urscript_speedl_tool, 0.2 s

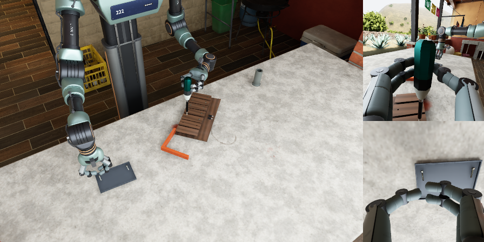R -326 910 629, 2 100 2, 90 -3 44, 6, tips 0 -12 130, 12 11 131, -12 11 131. L 29 765 993, -45 -5 -89, -89 -1 45, 27, tips 0 23 145, 12 -21 147, -12 -22 146. Base. Camera 964, 0 70 71, 100 0 0

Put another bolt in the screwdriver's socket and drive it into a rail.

speedl(in_tool([0.000, 0.000, 0.000, 0.00, 0.00, 0.00]), a=5) # right
rq_move(244) # right
set_thumb([0.000, 0.000, 0.000]) # right
set_index([0.000, 0.000, 0.000]) # right
set_middle([0.000, 0.000, 0.000]) # right
speedl(in_tool([-0.011, 0.007, 0.018, 0.00, 0.00, 0.00]), a=5) # left
rq_move(231) # left
set_thumb([0.000, 0.000, 0.000]) # left
set_index([0.000, 0.000, 0.000]) # left
set_middle([0.000, 0.000, 0.000]) # left
set_base([0.000, 0.000, 0.00])
